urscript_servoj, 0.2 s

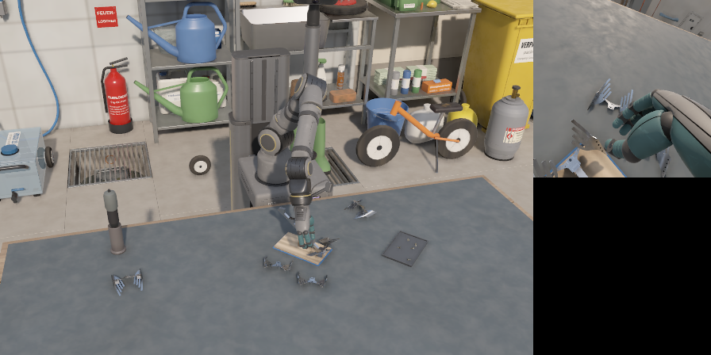R joints -42 29 -58 106 43 38 3, 527 -25 849, -7 36 -93, 80 -54 -27, 17, tips 13 25 104, 18 54 105, 3 54 105. Torso joints 430. Base. Camera 1736 -502 1843, -82 23 -52, 26 96 1
servoj([-0.7272, 0.5043, -1.0168, 1.8449, 0.7569, 0.6718, 0.0526])
rq_move(201)
set_thumb([0.013, 0.025, 0.104])
set_index([0.018, 0.054, 0.105])
set_middle([0.003, 0.054, 0.105])
set_torso([0.430])
set_base([0.000, 0.000, 0.0000])

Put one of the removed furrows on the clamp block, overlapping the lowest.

servoj([-0.7629, 0.4902, -1.0684, 1.8302, 0.7136, 0.7070, 0.1188])
set_middle([0.003, 0.055, 0.105])
